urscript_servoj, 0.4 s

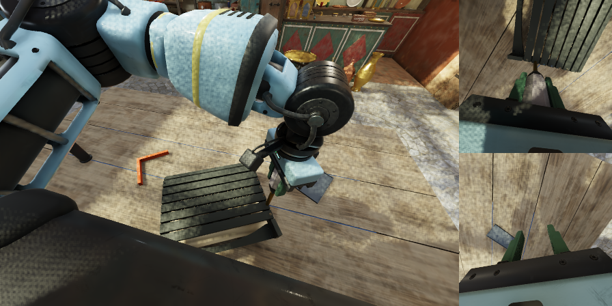R joints 95 74 -48 108 -89 112 -86, 432 -441 257, -1 0 -100, -89 -46 1, 46. L joints 138 8 -99 105 -71 79 32, 383 -40 233, 0 0 -100, 89 46 0, 34. Torso joints 404. Base. Head 15 50. Camera 189 20 544, 62 17 -77, 26 -97 0
servoj([1.6641, 1.2955, -0.8460, 1.8856, -1.5510, 1.9505, -1.4969]) # right
rq_move(148) # right
servoj([2.4006, 0.1338, -1.7221, 1.8387, -1.2465, 1.3838, 0.5551]) # left
rq_move(177) # left
set_torso([0.404])
set_base([0.000, 0.000, 0.0000])
set_head([0.2606, 0.8737])

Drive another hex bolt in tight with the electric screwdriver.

servoj([1.6646, 1.2942, -0.8461, 1.8836, -1.5517, 1.9512, -1.4978]) # right
servoj([2.3943, 0.1308, -1.7308, 1.8432, -1.2588, 1.3759, 0.5612]) # left
rq_move(254) # left
set_base([0.000, 0.000, 0.0001])
set_head([0.2594, 0.8737])
